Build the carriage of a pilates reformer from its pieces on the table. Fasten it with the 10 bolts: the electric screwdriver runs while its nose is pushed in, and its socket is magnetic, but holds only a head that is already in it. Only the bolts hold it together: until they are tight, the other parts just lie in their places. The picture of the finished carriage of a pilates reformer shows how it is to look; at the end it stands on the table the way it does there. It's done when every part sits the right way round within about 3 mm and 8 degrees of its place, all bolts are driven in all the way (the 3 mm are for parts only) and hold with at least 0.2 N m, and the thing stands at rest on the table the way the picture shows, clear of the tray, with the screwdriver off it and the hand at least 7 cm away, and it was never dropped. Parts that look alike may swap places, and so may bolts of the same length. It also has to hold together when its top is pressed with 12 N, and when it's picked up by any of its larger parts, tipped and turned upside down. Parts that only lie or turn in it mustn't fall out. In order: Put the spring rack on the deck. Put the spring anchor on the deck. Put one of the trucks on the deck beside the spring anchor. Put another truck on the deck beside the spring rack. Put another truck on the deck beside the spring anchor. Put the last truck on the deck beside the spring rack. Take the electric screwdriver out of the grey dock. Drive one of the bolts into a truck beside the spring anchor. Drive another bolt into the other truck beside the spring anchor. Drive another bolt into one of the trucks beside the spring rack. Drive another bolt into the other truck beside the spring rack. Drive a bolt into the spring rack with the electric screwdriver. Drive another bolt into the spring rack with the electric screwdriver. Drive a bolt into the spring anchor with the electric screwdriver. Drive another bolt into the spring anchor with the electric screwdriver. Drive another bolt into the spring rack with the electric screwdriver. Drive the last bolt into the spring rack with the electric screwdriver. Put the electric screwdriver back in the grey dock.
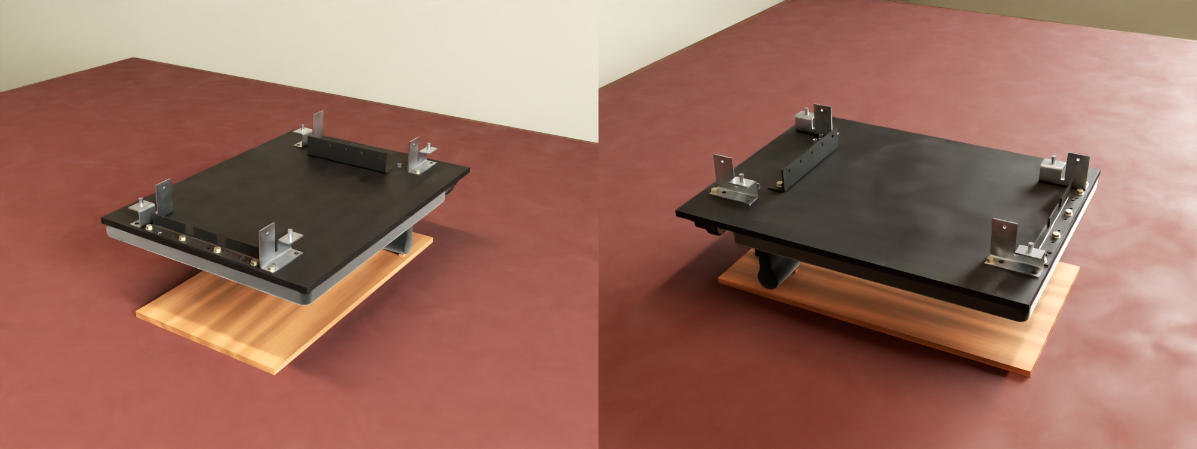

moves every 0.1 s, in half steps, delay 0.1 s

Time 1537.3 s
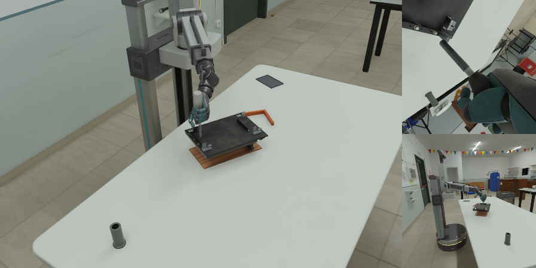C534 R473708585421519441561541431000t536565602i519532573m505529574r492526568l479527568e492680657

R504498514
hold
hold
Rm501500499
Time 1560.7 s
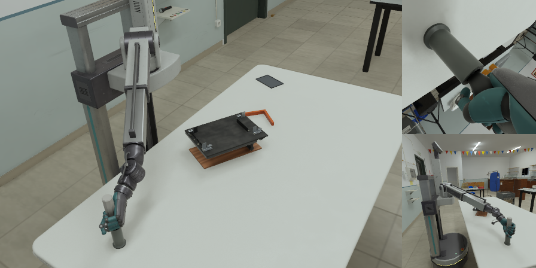C534 R398741473416519450553541426000t536565602i519531574m506529574r492526568l479527568e425710542

R501510502
R503510501
hold
R500498500500500500500t498504498
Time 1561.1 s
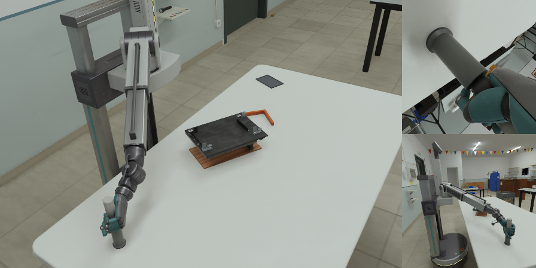C534 R399743473416519450553541426000t536565602i519531574m506529574r492526568l479527568e425711542

hold
hold
hold
hold
hold
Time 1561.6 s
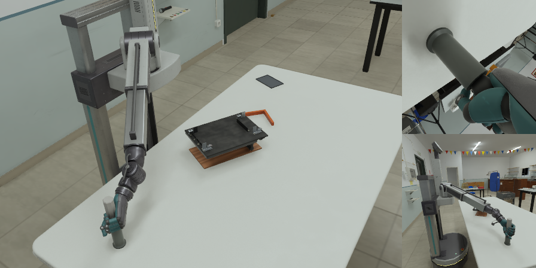C534 R399743473416519450553541426000t536565602i519531574m506529574r492526568l479527568e425711542

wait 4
Rt498500500i500500501m499500500r500501500l501501498
Rt499494506i500501513m500501505r500500501
Rt497480514i502518537m500508522r499501514l501501502
Rt488452521i503546546m499535543r497520540l498511521
Rt483439516i504567534m499566544r495553551l494540535
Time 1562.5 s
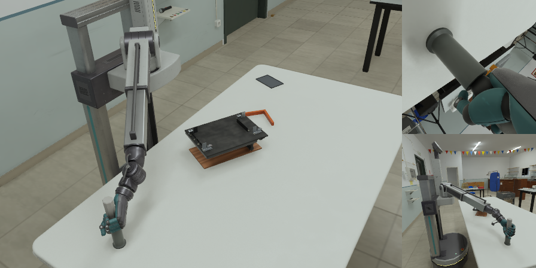C534 R399743473416519450553541426000t536558608i519533587m505530581r491526573l479528571e425711542

Rt483447507i502550513m499565527r497575536l493563528
Rt489466498i499532498m500539508r498555514l495563509
Rt493484497i498513497m500517499r501528499
Rm500509499r500513496
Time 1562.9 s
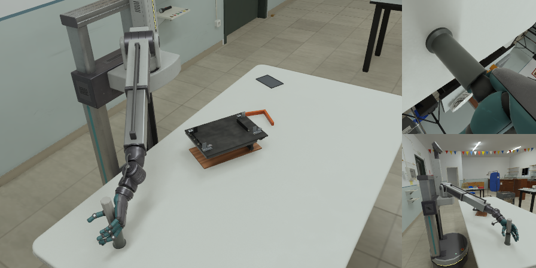C534 R399742473416519450553541426084t518497624i523596621m504596624r487592623l472585605e425711542

Rl500505497
hold
hold
Rr500501500
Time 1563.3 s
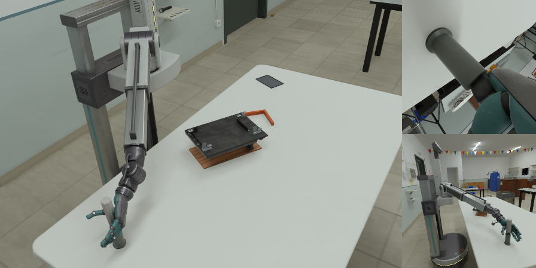C534 R399742473416519450553541426093t515490622i521603619m504605623r487605619l472601599e425711542

R501500502
R507500505
R518500511
R530500515
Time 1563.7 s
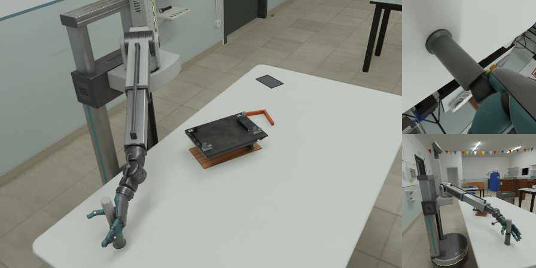C534 R400742474416519450553541426093t515490622i521603619m504605623r487606619l472601599e426711542

R541500518
R552500523
R563500528
R566500531
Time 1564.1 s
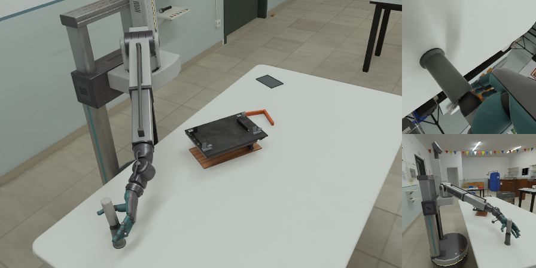C534 R409743478416519450553541426093t515490622i521603619m504605623r487606619l472601599e433711546

R565500529
R551500524
R535498517
R518498508
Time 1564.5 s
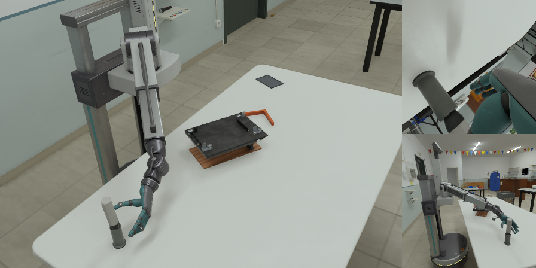C534 R420743484416519450553541426093t515490622i521603619m504605623r487606619l472601599e443711552

hold
R502500499
hold
hold
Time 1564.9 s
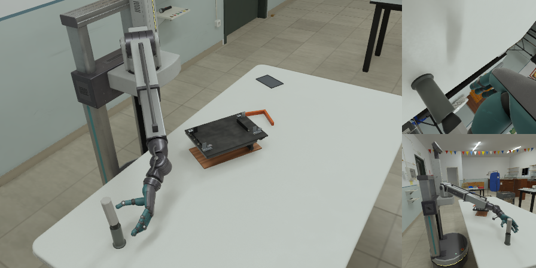C534 R422743485416519450553541426093t515490622i521603619m504605623r487606619l472601599e445711552

hold
hold
hold
hold
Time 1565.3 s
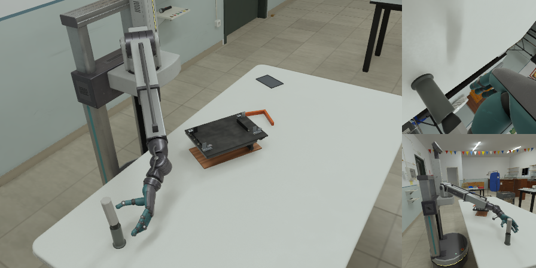C534 R422743485416519450553541426093t515490622i521603619m504605623r487606619l472601599e445711552

done
